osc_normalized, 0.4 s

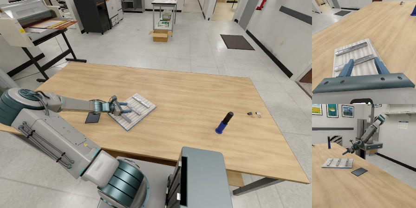R 240 -480 114, -56 -61 -56, -69 72 -9, 63. Base. Head -80 47. Camera -63 71 785, 12 -67 -73, -98 -17 0

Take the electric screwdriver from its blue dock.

[-0.552, 0.004, 0.132, 0.079, -0.194, -0.303, -0.13, 0.000, 0.000, 0.000, 0.000, 0.000]
